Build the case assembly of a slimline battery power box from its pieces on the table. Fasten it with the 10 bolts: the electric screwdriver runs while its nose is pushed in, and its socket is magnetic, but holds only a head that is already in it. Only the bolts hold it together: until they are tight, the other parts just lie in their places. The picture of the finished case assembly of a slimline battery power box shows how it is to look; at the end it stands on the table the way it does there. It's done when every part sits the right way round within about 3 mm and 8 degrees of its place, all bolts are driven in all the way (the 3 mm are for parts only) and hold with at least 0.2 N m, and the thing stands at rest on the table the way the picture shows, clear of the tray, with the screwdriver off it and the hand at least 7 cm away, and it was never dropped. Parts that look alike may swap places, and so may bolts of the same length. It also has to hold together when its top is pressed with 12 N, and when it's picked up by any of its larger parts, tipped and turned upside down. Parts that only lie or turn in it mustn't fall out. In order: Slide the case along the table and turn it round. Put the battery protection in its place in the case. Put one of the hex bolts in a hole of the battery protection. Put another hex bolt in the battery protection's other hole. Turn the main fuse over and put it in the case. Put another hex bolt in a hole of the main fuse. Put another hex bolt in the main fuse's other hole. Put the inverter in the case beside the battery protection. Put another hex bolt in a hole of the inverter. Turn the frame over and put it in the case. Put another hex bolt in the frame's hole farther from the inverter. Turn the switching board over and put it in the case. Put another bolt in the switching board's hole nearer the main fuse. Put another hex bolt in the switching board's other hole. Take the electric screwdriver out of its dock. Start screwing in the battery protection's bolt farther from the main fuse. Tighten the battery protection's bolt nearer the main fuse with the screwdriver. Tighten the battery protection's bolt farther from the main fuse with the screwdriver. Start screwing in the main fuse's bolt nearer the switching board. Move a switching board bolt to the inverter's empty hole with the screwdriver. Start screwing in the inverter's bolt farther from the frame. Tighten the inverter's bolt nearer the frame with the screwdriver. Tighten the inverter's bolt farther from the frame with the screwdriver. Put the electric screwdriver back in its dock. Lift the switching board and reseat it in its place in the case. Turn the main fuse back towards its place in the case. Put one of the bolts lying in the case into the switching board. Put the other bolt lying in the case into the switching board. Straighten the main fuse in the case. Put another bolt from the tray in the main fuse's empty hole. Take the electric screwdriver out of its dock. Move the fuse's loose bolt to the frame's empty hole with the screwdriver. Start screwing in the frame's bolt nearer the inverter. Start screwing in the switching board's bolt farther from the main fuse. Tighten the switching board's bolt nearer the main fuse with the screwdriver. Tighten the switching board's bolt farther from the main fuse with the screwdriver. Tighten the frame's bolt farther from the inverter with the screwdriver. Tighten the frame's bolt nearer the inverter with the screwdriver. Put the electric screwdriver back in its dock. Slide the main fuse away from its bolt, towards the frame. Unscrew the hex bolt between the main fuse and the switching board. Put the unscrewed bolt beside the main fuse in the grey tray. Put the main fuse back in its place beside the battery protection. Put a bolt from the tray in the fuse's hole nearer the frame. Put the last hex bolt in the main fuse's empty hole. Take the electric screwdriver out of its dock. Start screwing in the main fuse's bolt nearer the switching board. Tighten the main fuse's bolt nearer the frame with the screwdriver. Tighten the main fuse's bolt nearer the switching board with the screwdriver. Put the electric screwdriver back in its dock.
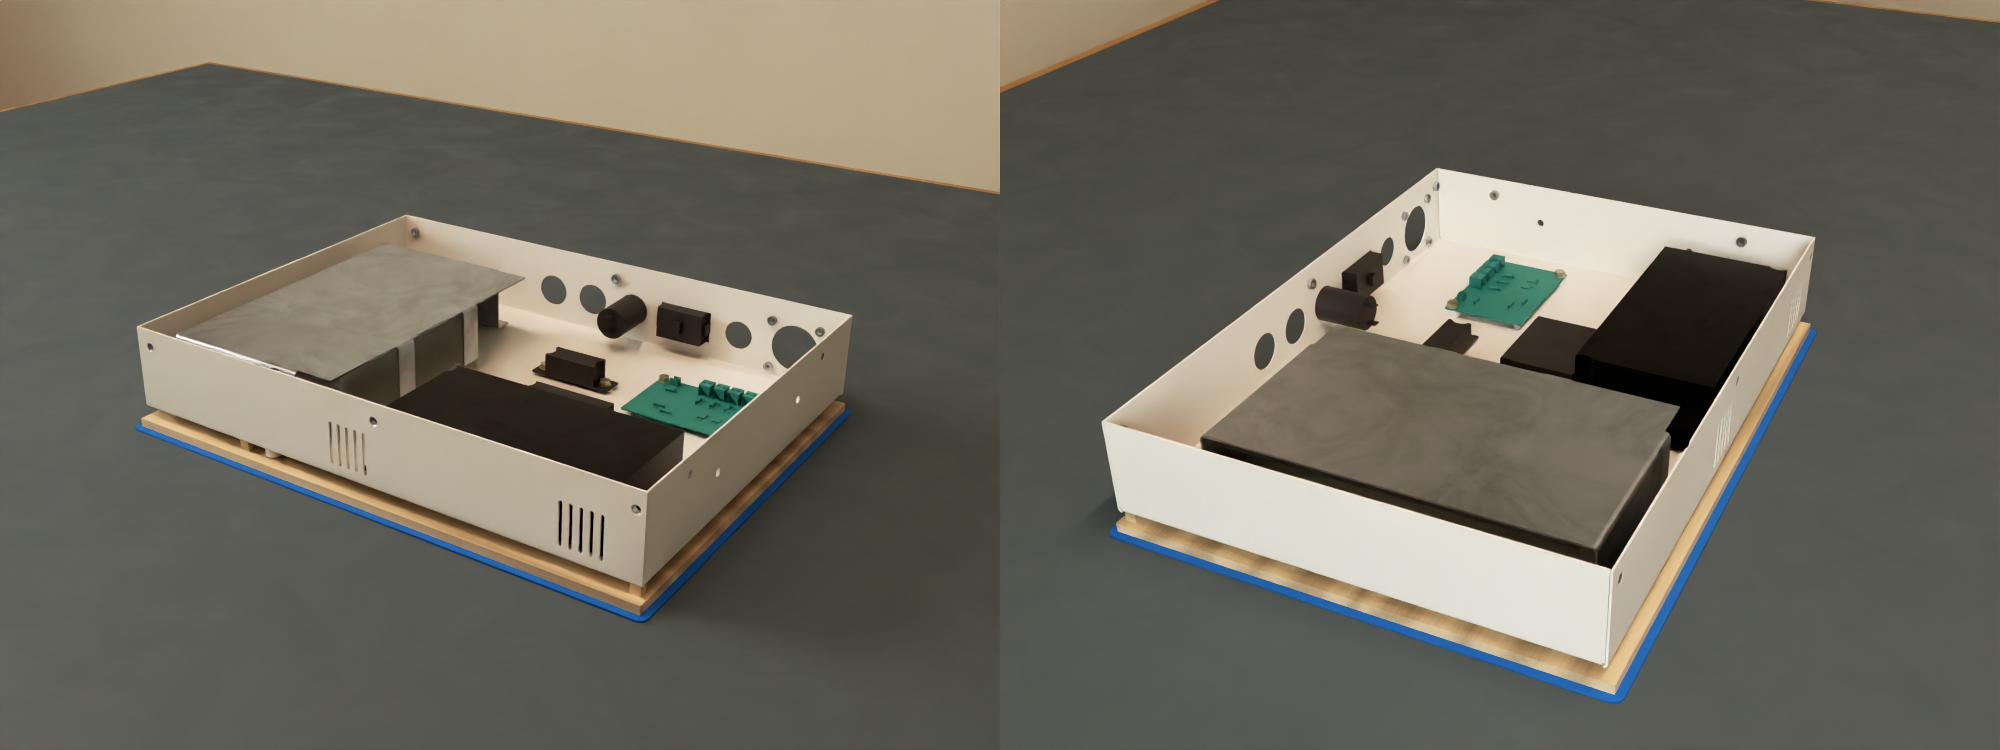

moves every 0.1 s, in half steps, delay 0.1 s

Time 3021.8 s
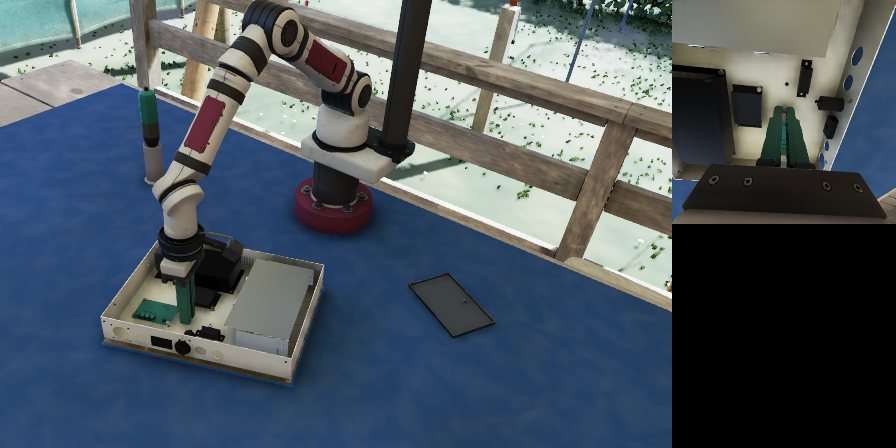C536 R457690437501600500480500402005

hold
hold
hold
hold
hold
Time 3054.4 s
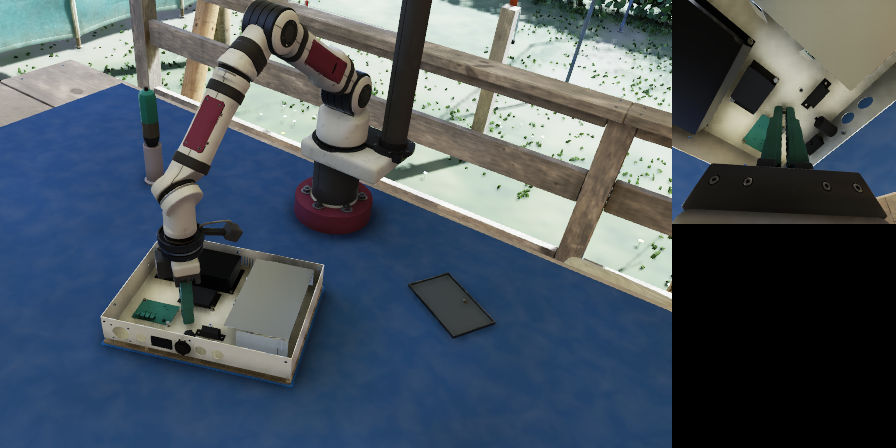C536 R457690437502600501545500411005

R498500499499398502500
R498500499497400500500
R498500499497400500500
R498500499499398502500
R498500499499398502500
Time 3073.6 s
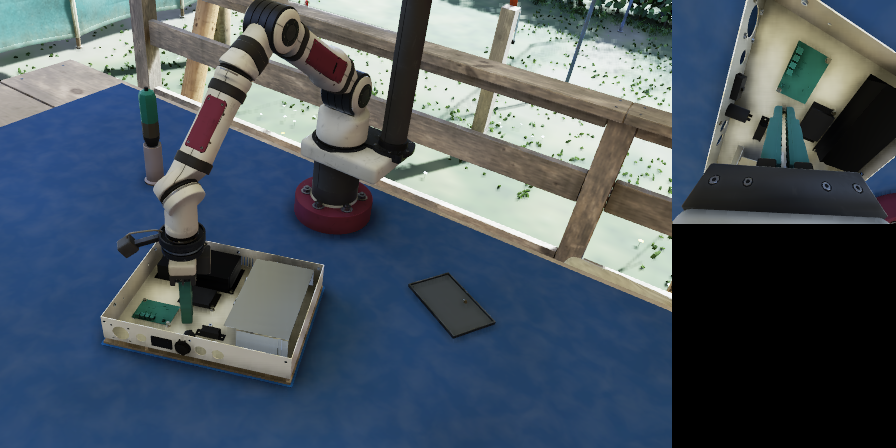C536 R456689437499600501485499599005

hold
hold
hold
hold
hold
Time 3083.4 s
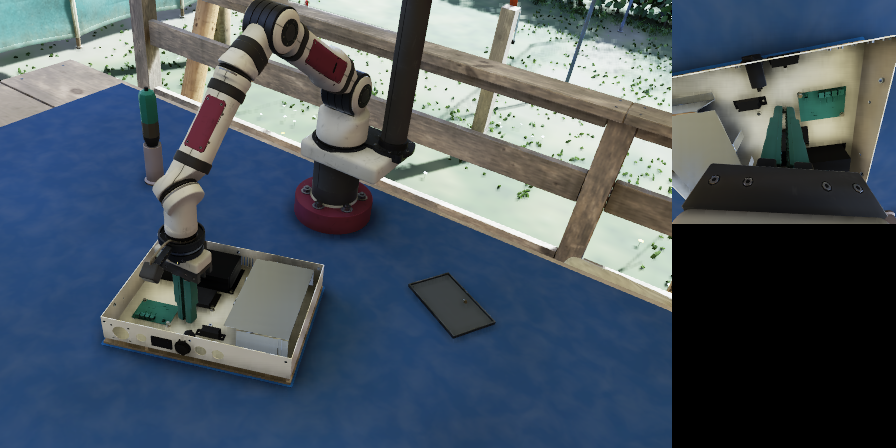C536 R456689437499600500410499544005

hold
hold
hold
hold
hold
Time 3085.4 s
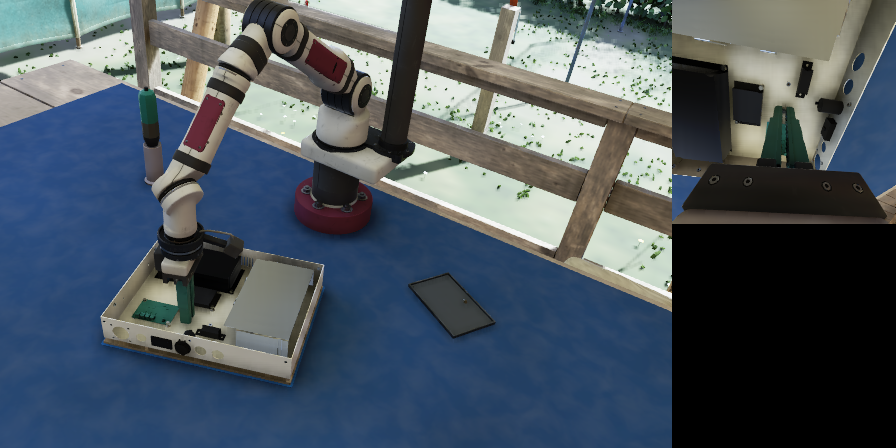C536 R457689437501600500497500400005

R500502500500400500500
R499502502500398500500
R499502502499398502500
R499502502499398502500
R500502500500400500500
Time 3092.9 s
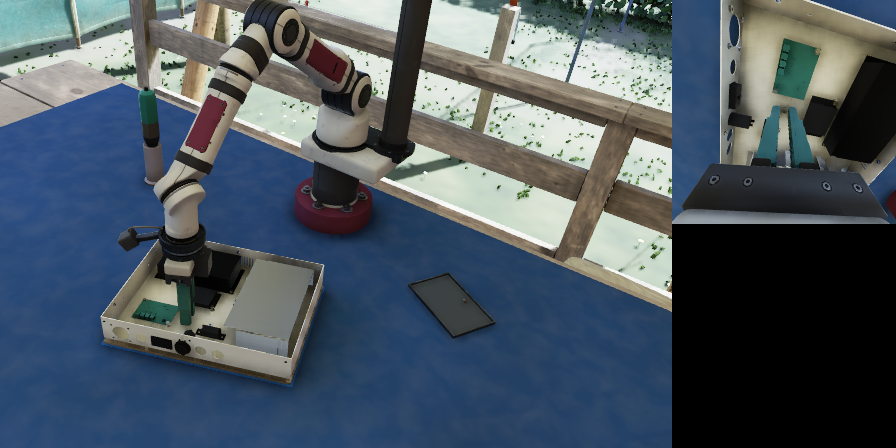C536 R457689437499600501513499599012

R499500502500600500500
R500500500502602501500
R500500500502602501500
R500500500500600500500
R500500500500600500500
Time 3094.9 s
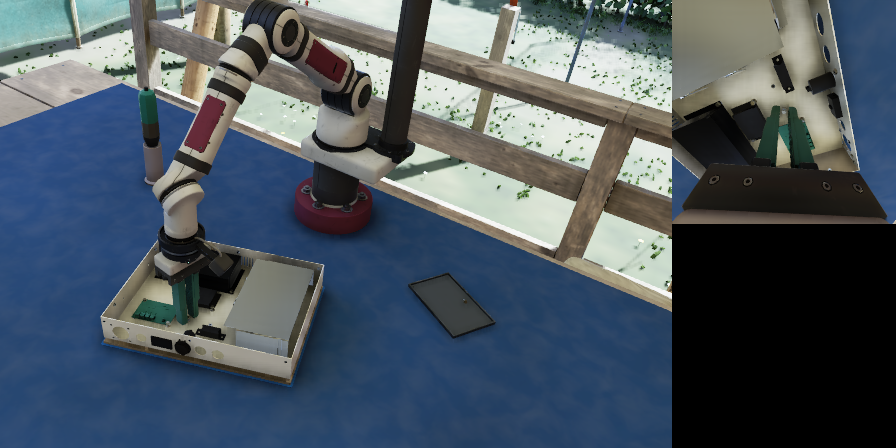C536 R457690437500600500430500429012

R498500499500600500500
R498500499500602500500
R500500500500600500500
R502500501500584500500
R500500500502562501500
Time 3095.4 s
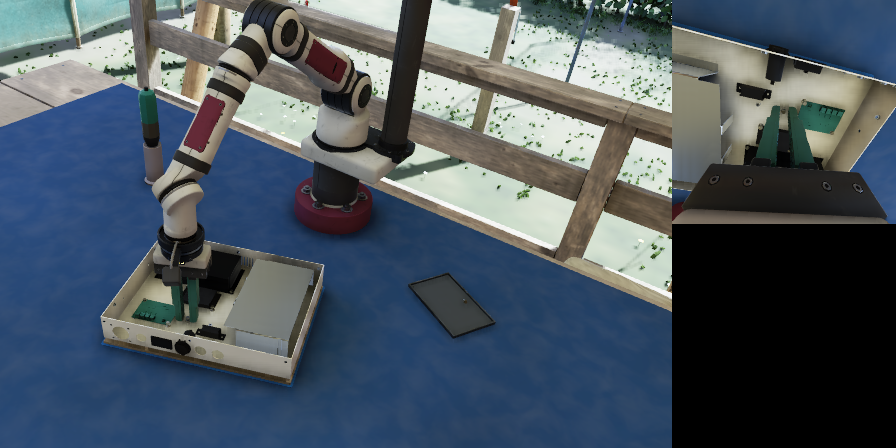C536 R456690437500600500401500515012

R500500500502536501500
R500500500500514500500
hold
hold
hold
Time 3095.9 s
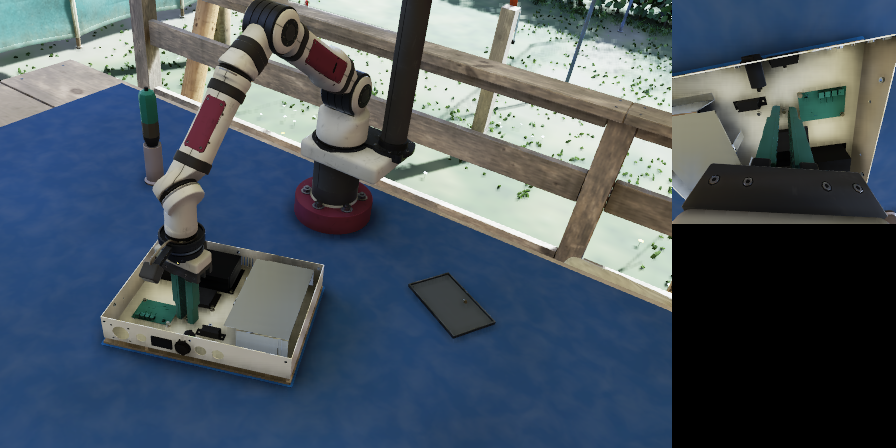C536 R456690437499600500410499544012

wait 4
R500500500500500500497
hold
hold
R500500500500500500497
hold
hold
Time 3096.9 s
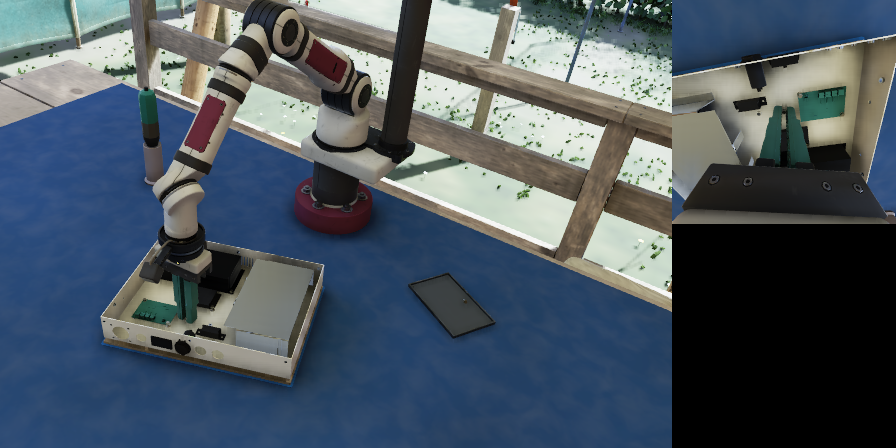C536 R456690437499600500410499544006

hold
hold
R500500500500500500505
hold
hold
hold
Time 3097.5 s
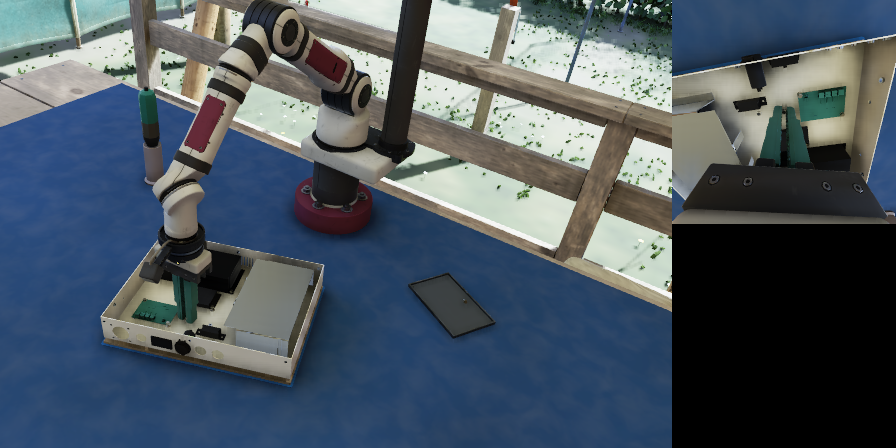C536 R456690437499600500410499544006

hold
hold
hold
hold
hold
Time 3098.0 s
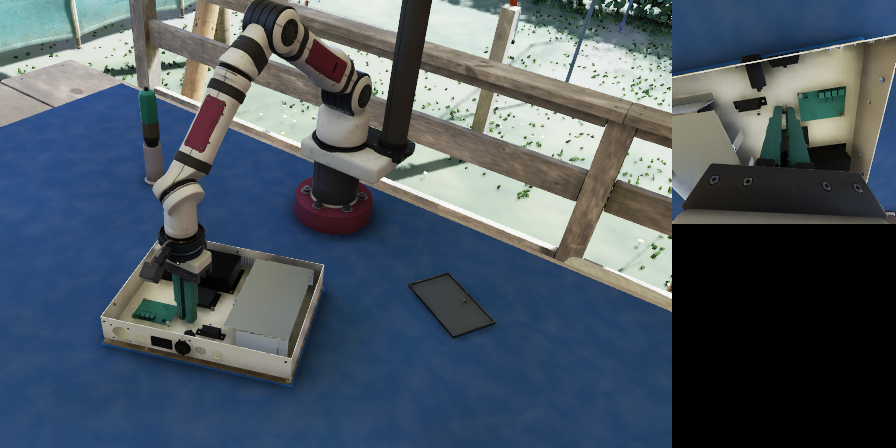C536 R456690437499600500410499544006

hold
hold
R500500500500494500500
R500500500500476500500
R500500500500454500500
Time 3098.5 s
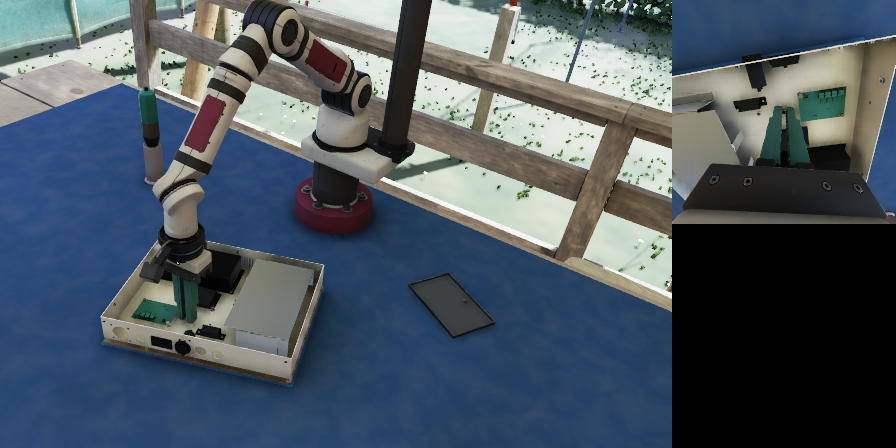C536 R456690437499600500410499543006

R500500500500428500500
R500500500500410500500
R500500500498402499500
R500500500498398499500
R500500500500398500500
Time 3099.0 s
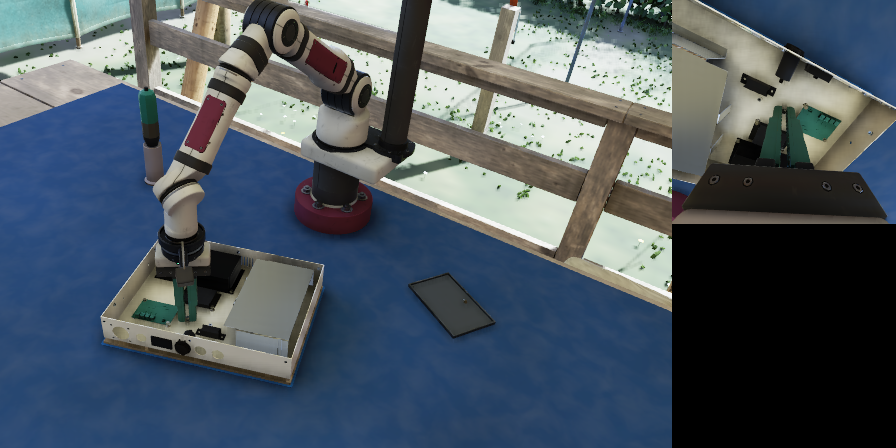C536 R456690437500600500403500476006

R500500500500398500500
R500500500498398499500
R500500500498400499500
R500500500500400500500
R500500500500398500500
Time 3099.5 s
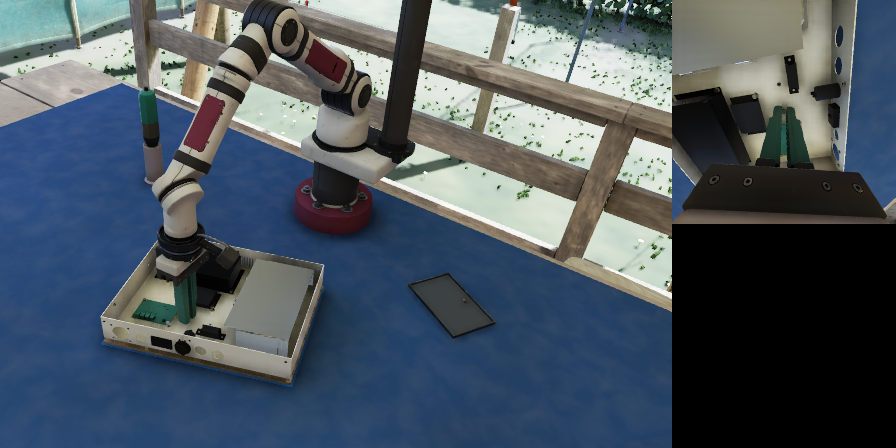C536 R457690437501600499464500407006

R500500500500398500500
R500500500500400500500
R500500500500400500500
R500500500500398500500
R500500500500398500500
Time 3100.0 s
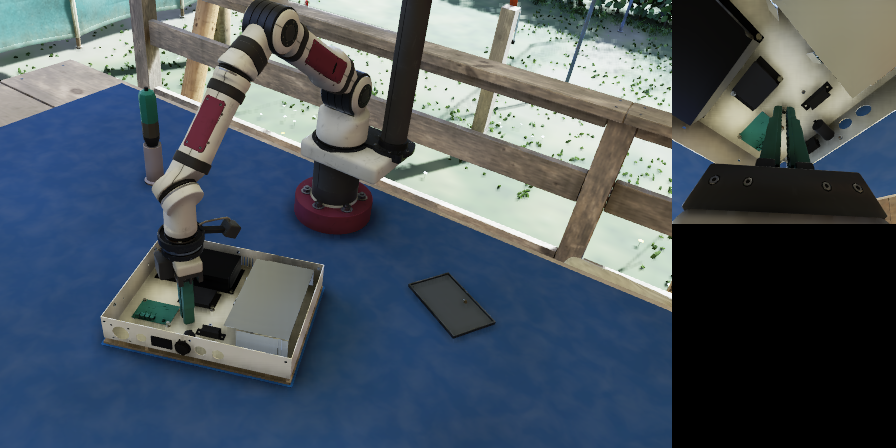C536 R457689437501600500554500416006

R500500500500398500500
R500500500500398500500
R500500500500400500500
R500500500500400500500
R499500502500398500500
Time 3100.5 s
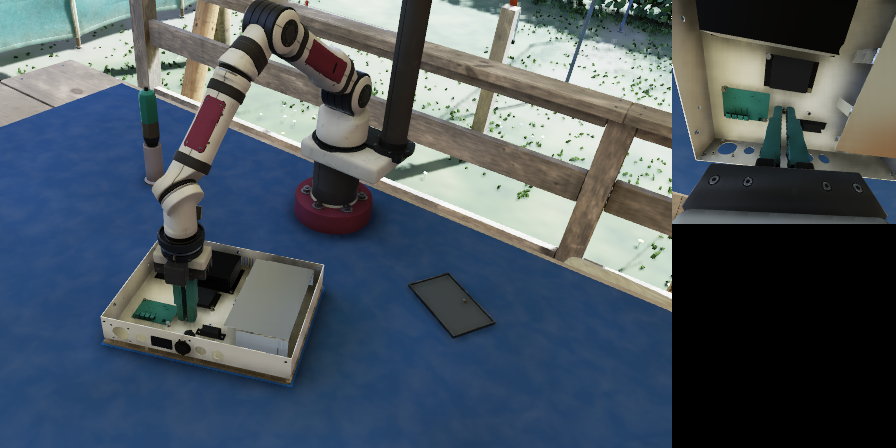C536 R457689437501600501600499496006

R499500502500398500500
R499500502500398500500
R499500502499398502500
R499500502499398502500
R500500500500400500500
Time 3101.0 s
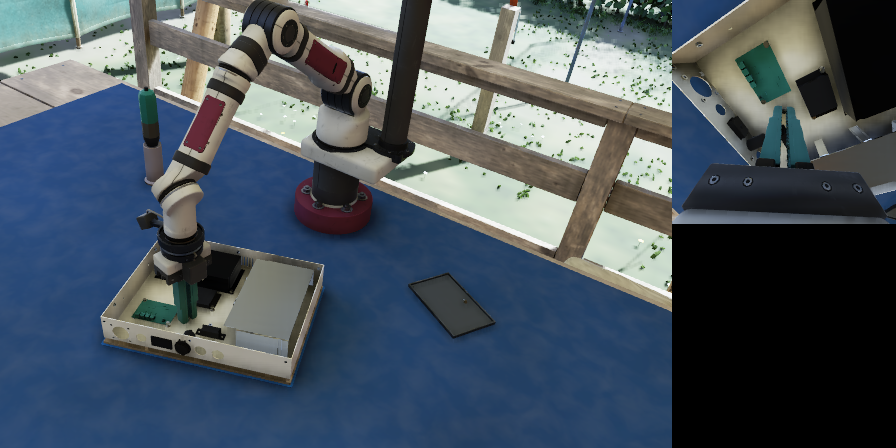C536 R457689437500600501561499579006

R498500499500404500500
R498500499499422502500
R500500500499446502500
R500500500500470500500
R498500499500490500500
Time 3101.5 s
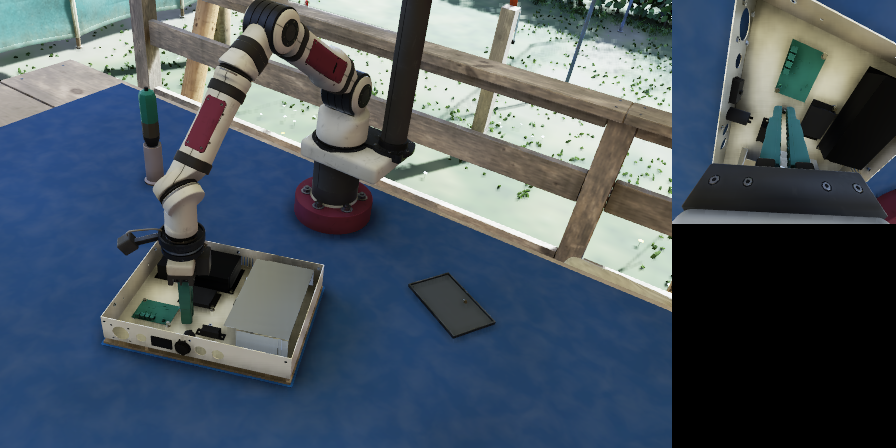C536 R456689437499600501489499599006

hold
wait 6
R500498500
hold
hold
R500496500
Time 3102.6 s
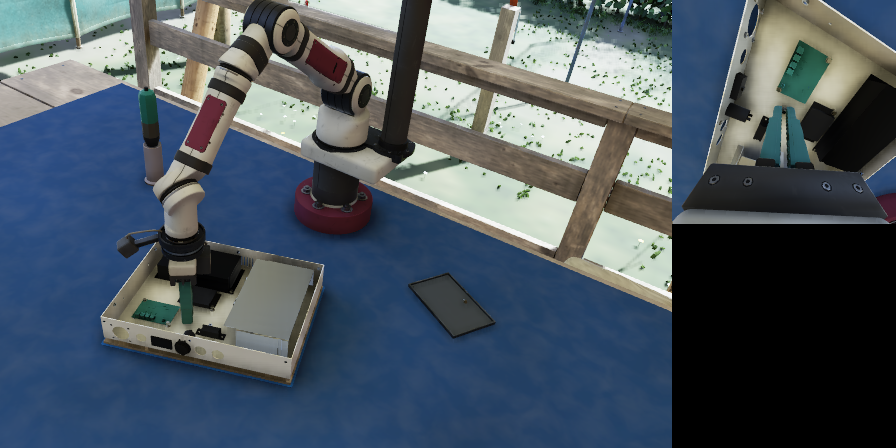C536 R456689437499600501485499599006

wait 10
R500500500500500500514
R500500500500500500506
hold
R500500500500500500496
R500502500500500500496
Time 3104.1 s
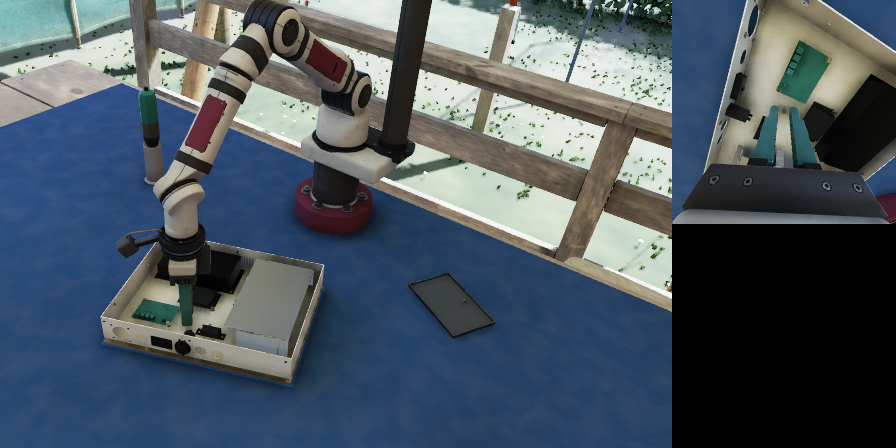C536 R456689437499600501485499599012

hold
R500500500
hold
hold
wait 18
R500500500500514500500
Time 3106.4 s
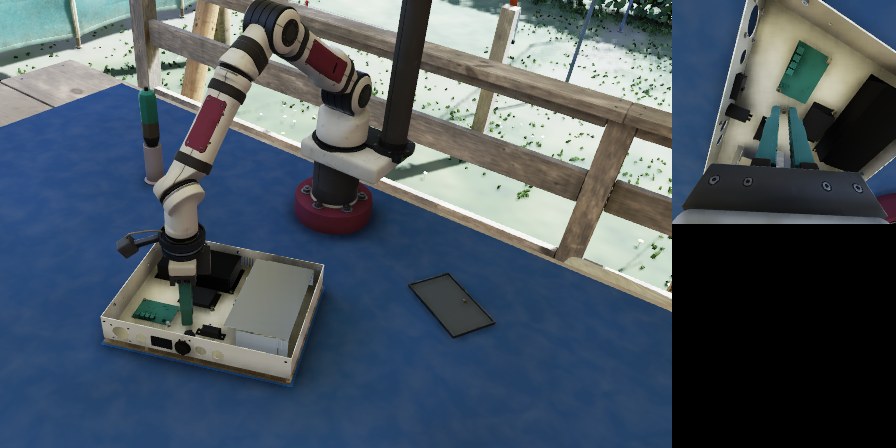C536 R456690437499600501485499599012

R500500500500534500500
R500500500500560500500
R500500500500584500500
R500498500500596500500
R500498500501600498500
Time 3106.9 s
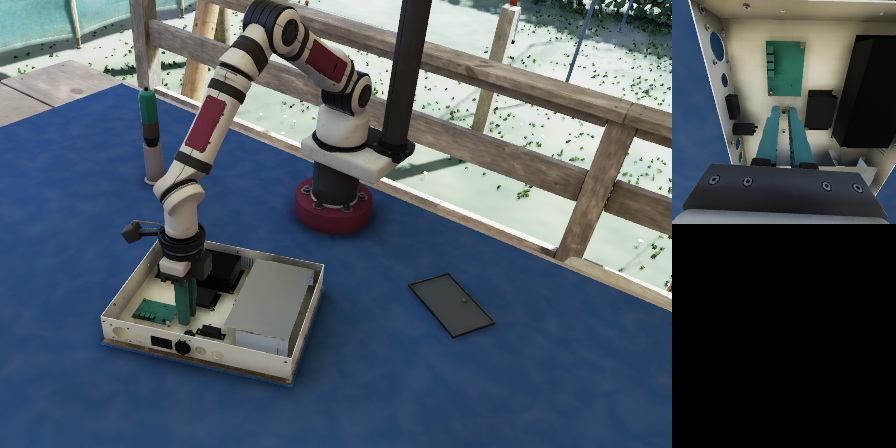C536 R456689437499600501536499593012

R500500500503600500500
R500500500502602501500
R500500500500602500500
R500500500500600500500
R500500500501602498500
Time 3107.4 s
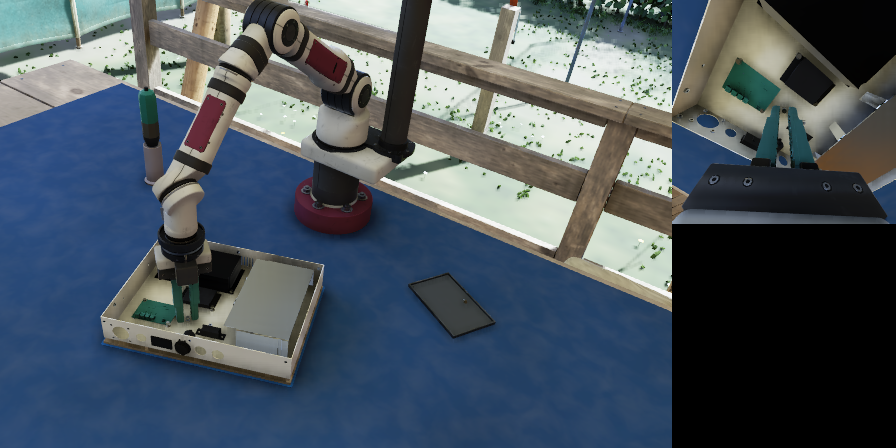C536 R457689437501600501597499526012

R500500500501602498500
R500500500500602500500
R500500500502600501500
R500500500502600501500
R500500500500602500500
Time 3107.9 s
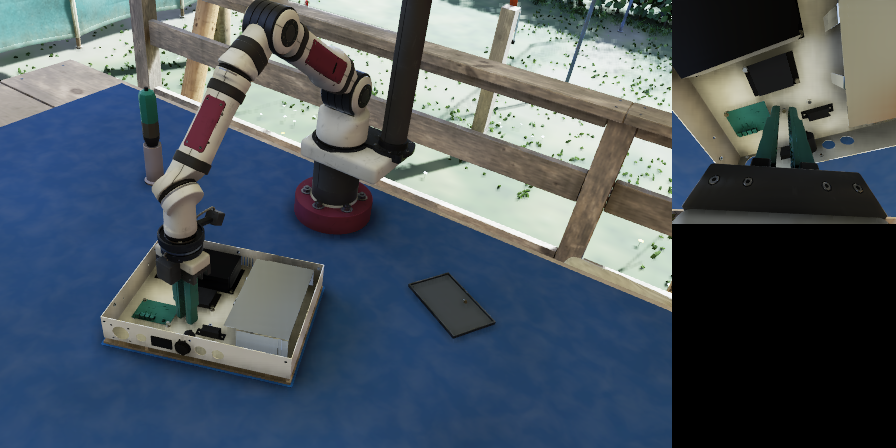C536 R457689437501600501577500436012

R500500500500602500500
R500500500500602500500
R500500500500600500500
R500500500500600500500
R500500500500602500500
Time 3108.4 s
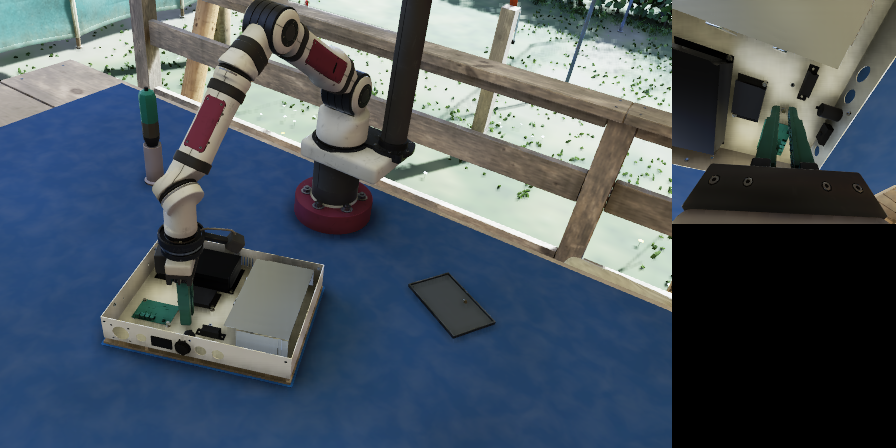C536 R457689437501600500493500400012

R502500501500602500500
R500500500500602500500
R500500500500600500500
R500500500500600500500
R498500499500600500500
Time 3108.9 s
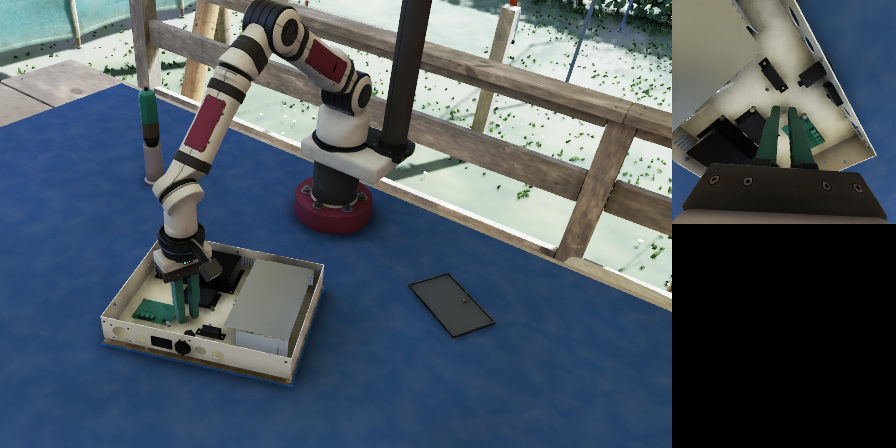C536 R457689437500600500415500448012

R498500499500600500500
R500500500500602500500
R500498500500590500500
R500500500500568500500
R500500500502540501500
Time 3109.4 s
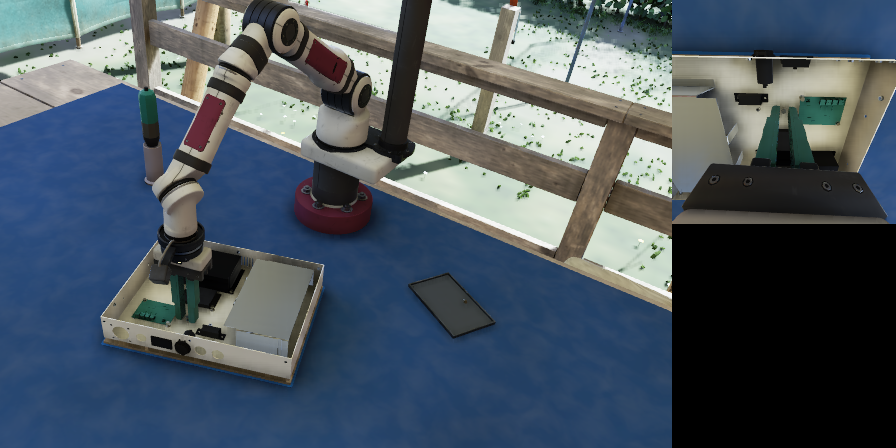C536 R456689437500600500406500533012

R500500500502516501500
R500500500500504500500
hold
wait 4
R500500500500500500497
R500500500500500500497
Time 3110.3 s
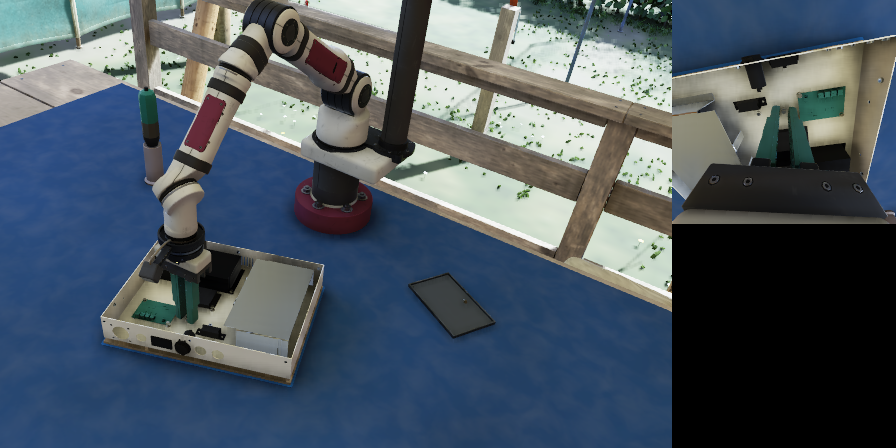C536 R456689437499600500410499544012

hold
R500500500500500500497
R500500500500500500497
hold
hold
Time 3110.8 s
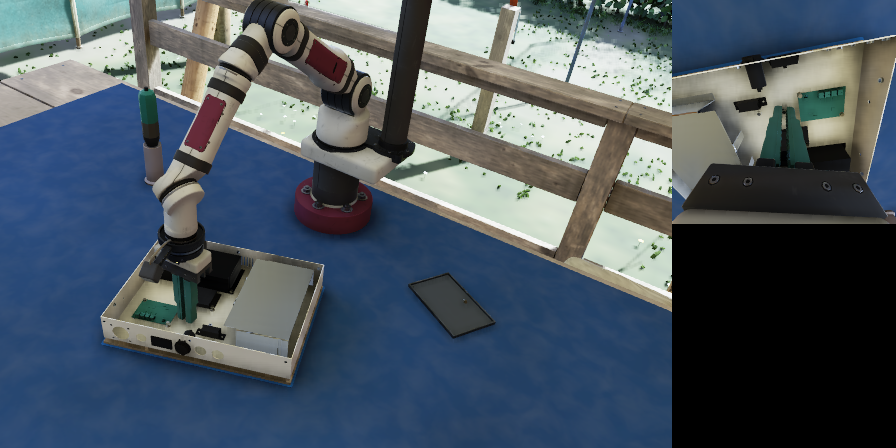C536 R456689437499600500410499544005

hold
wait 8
R500500500500490500500
R500500500500470500500
R500500500500446500500
R500500500500420500500
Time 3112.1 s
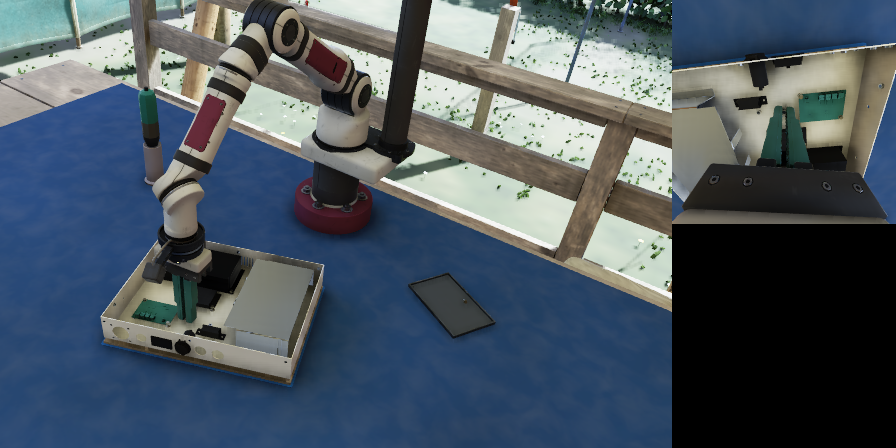C536 R456689437499600500406499535005

R500500500500406500500
R500500500498400499500
R500502500498398499500
R500502500500398500500
R500502500499400502500
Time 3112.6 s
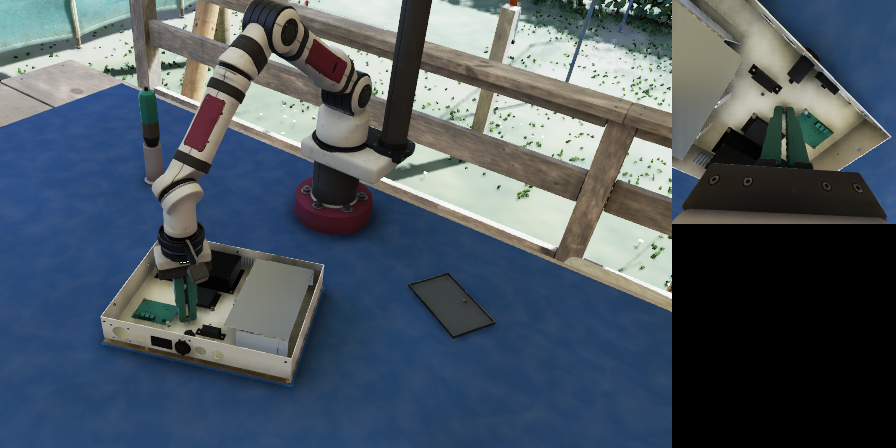C536 R457689437500600499412500452005

R500502500500400500500
R500502500500398500500
R500502500500398500500
R500502500498400499500
R500502500500400500500
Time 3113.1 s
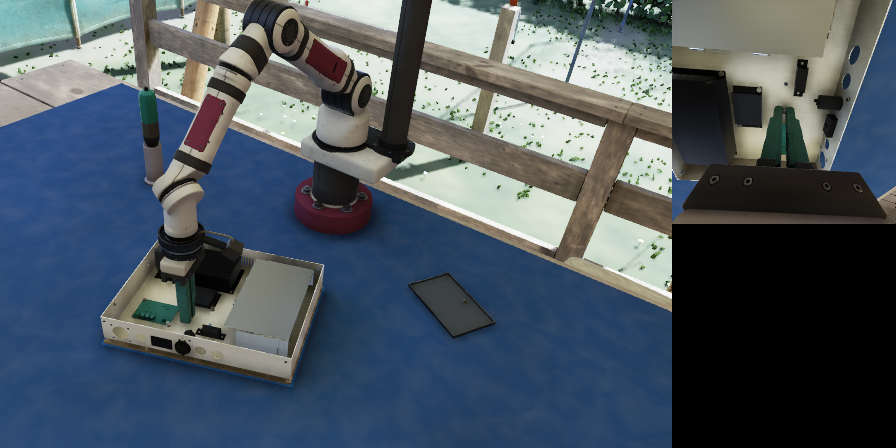C536 R457689437501600500488500401005

R498502499500398500500
R498502499500398500500
R498502499497398500500
R498502499497400500500
R498502499499400502500
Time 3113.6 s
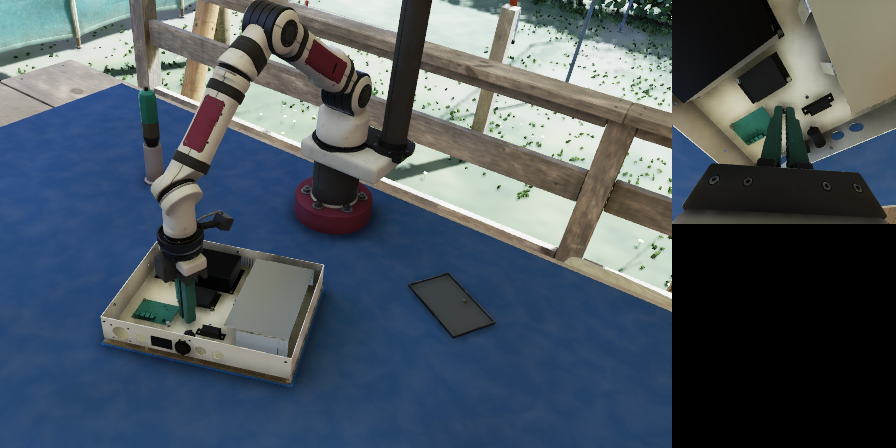C536 R457689437502600501574499432005

R498502499499398502500
R498502499499398502500
R498502499500400500500
R500502500500400500500
R500502500497398500500
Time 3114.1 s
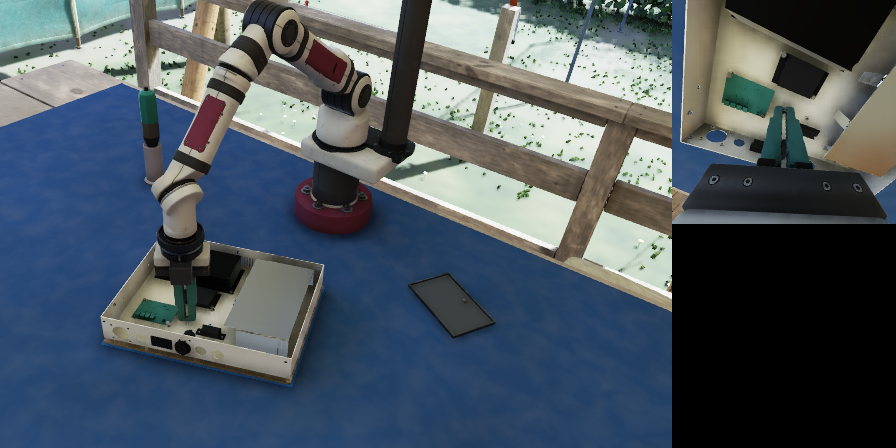C536 R457689437501600502598499520005

R500502500497398500500
R500502500500398500500
R500502500500400500500
R500502500498400499500
R500502500497408500500
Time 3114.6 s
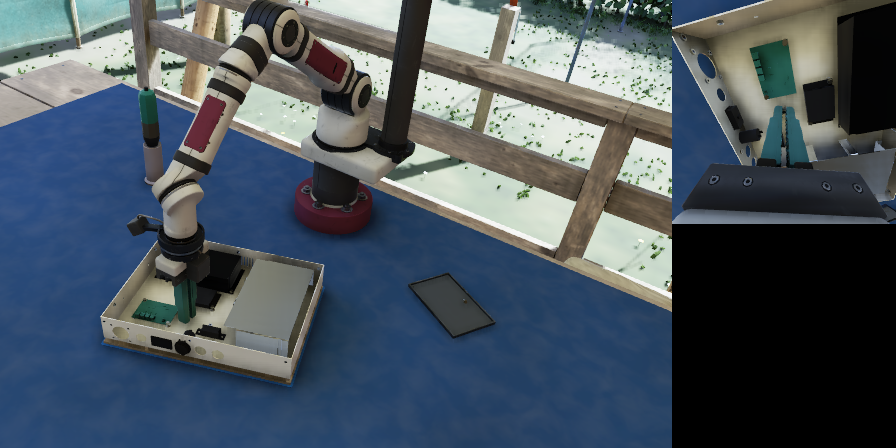C536 R456689437500600502540498592005

R500502500499428502500
R500502500500454500500
R500502500500478500500
hold
hold
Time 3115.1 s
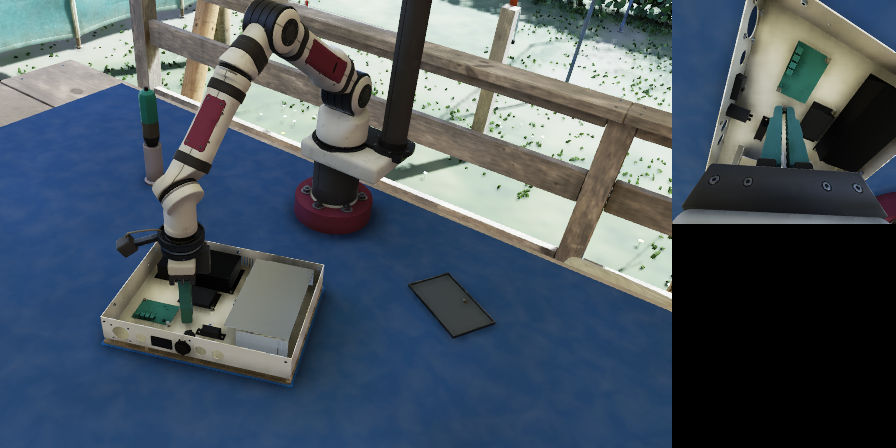C536 R456689437499600501485499599005

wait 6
R500500500
hold
R500498500
hold
R501498498
hold
hold
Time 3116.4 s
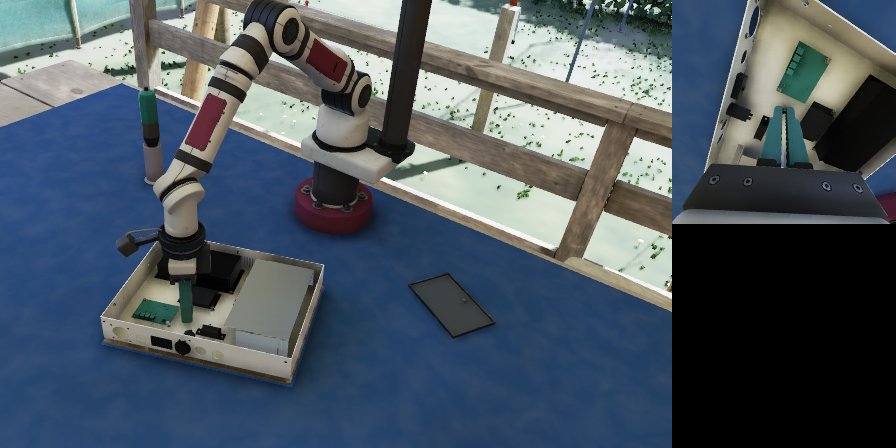C536 R456689437499600501484499599005

hold
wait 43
R500496500
R500494500
R500494500
R500494500
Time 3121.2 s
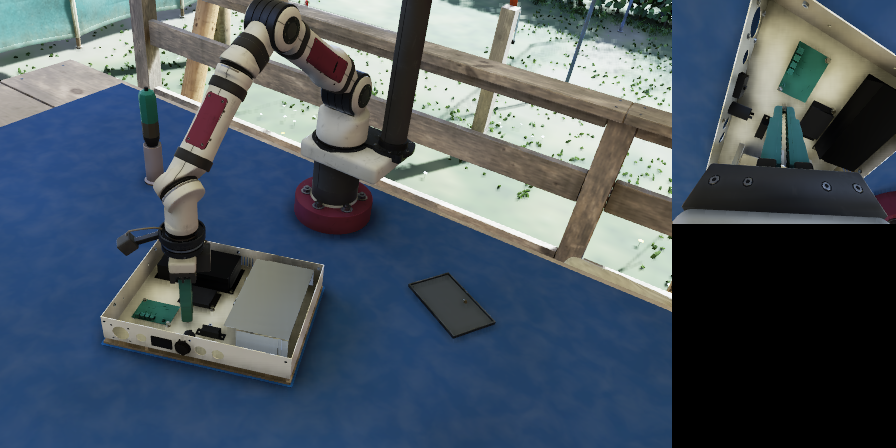C536 R456688437499600501485499599005

R499494502
R499494502
R500494500
R500494500
hold
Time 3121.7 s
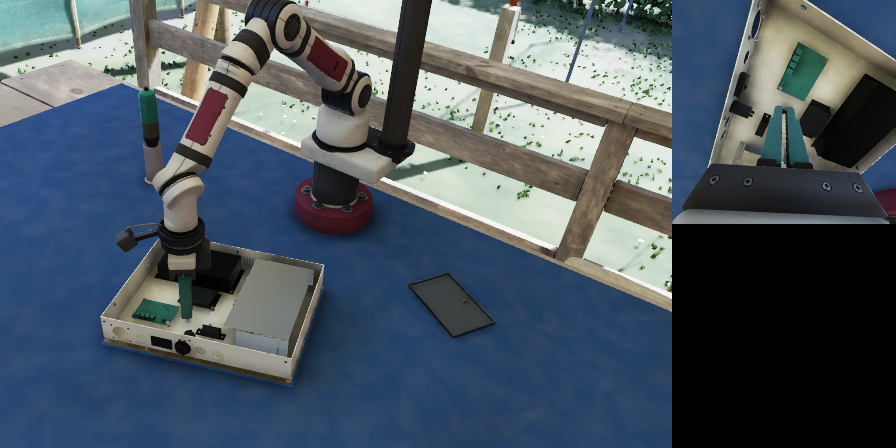C536 R456686437499600501485499599005

hold
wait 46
R500494500
R500474500
R501448498
R508424496503500500500
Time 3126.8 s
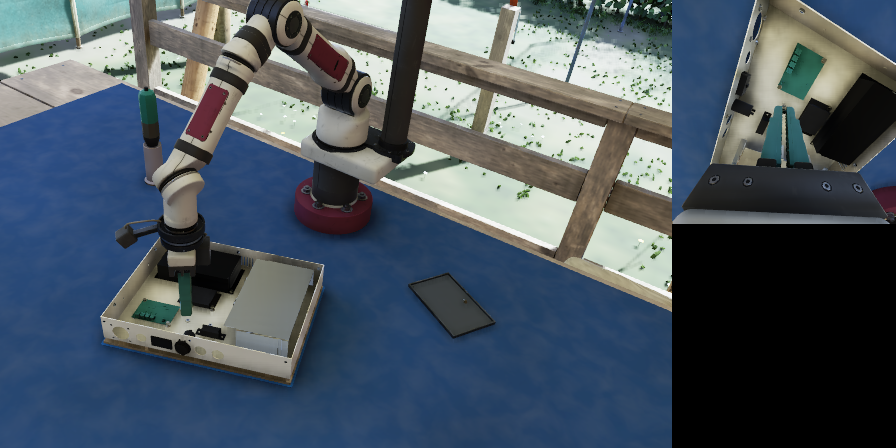C536 R456684437499600501485499599005

R523418492507498500500
R552438486513496502500
R580466482518494503500
R596492481520492507500
R600508481520492510500
